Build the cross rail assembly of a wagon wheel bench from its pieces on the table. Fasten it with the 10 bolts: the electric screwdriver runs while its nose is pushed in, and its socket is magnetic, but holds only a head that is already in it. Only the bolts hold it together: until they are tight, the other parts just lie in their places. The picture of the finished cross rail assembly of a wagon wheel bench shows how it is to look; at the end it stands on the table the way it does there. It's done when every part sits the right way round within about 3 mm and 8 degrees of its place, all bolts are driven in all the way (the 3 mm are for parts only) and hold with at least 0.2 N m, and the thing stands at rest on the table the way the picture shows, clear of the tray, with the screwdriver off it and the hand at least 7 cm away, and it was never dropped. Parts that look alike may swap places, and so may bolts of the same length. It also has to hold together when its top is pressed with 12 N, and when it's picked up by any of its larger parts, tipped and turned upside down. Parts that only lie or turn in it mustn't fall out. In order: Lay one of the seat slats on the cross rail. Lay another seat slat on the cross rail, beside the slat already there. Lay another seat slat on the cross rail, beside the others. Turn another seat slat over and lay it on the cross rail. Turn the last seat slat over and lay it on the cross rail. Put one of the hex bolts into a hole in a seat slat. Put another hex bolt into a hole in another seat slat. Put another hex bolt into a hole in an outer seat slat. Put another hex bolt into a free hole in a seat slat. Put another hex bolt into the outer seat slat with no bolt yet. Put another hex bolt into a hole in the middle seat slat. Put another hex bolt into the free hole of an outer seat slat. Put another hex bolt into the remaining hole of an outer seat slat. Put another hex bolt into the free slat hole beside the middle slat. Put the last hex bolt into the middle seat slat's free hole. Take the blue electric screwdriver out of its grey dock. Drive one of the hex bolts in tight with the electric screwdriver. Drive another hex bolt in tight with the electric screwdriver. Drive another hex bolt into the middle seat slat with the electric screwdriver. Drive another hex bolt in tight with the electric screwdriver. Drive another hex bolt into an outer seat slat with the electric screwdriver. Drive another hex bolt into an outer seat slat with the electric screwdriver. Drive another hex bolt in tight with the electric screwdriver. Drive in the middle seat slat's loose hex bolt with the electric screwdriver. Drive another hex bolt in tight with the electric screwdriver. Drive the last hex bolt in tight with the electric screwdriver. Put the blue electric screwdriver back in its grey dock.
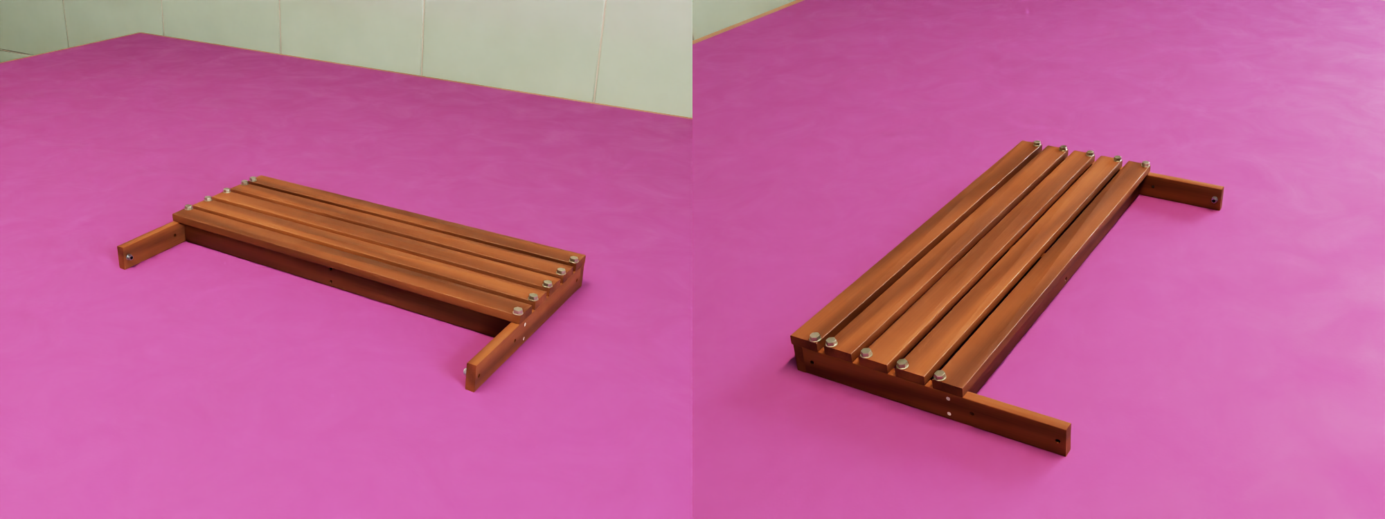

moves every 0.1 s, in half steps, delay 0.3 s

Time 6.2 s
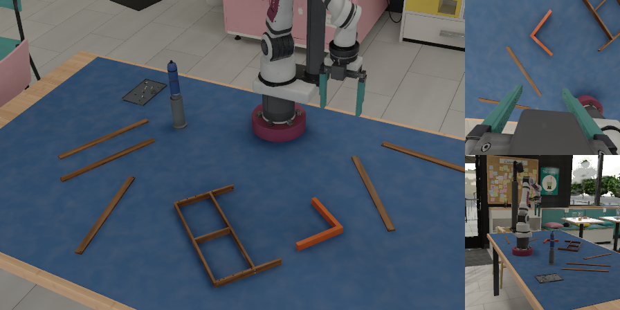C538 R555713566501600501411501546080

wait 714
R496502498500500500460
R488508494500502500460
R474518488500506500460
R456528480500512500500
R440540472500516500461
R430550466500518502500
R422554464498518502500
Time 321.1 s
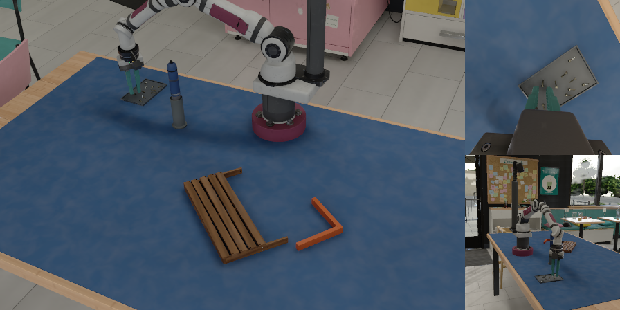C538 R398777701496600508593501536014

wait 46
R500502500
R502506500502498500500
R502508500
R500508500
R498508500
R500508500500500500485
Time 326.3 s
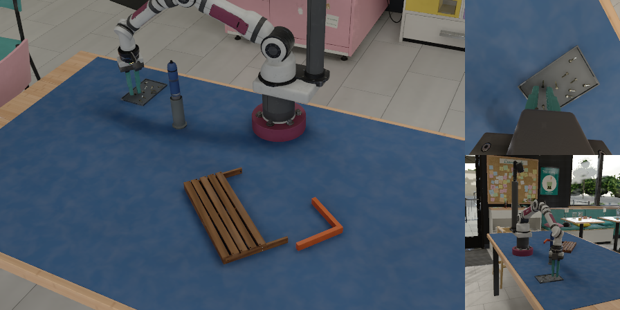C538 R399778701496600509593500537014

R500506500
hold
hold
hold
hold
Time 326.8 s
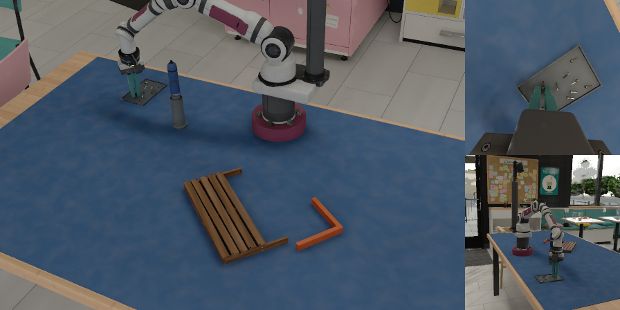C538 R399780701496599509593500537006

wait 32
R500496500
R500484500
R500472498500498500500
R500466492502494498500
R504470478504486494500
R508482456508474490500
R512494434510460484500
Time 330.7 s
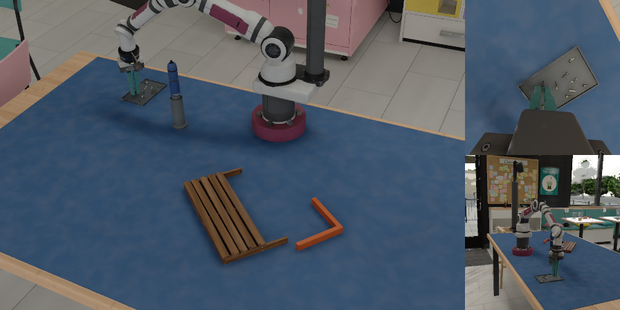C538 R399776701496599509593500538006

R514498414514448480500
R516498404516442478500
R516496402518440478500
R516496402518438478500
R516496402518438480500
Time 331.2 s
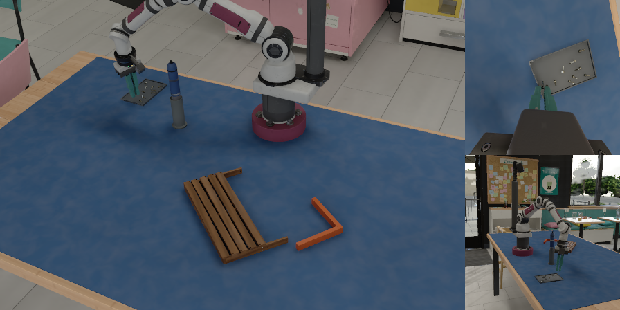C538 R402772685503598520574485566006

R518498402518438480500
R520498400520438480500
R520498400522440480500
R522498400522440482500
R524496402522438482500
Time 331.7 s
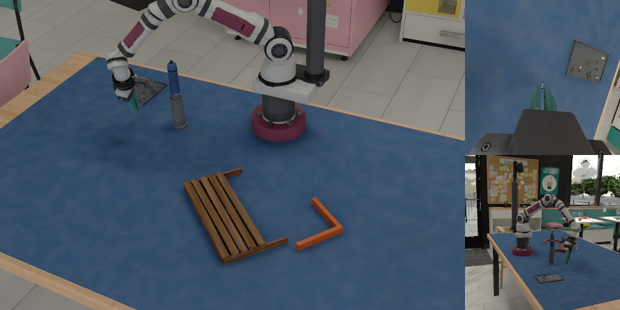C538 R407771659503592540523461589006

R526496402522438484500
R528496402524438484500
R530496404524440486500
R530496404526440486500
R532498404526440488500
